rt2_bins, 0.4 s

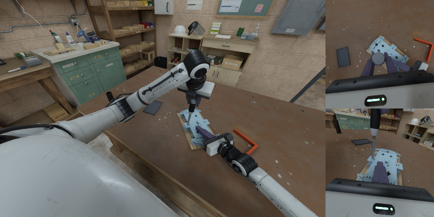R 564 79 54, 54 77 -34, 82 -57 0, 0. L 577 144 209, 46 3 -88, 7 -100 0, 34. Base. Head 33 43. Camera 138 45 558, 61 40 -68, 54 -84 0

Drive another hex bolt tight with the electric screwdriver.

0 128 128 128 128 128 128 254 128 128 127 128 128 128 207 128 128 128 128 128
